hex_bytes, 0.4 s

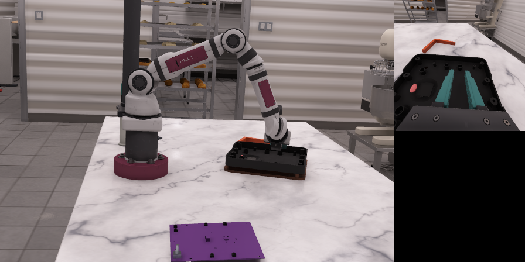R 301 426 1713, 21 45 87, 97 2 -24, 26. Camera 498, 1 22 97, 100 -5 0

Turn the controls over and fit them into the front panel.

6D579F3976CA6FD96AAB5
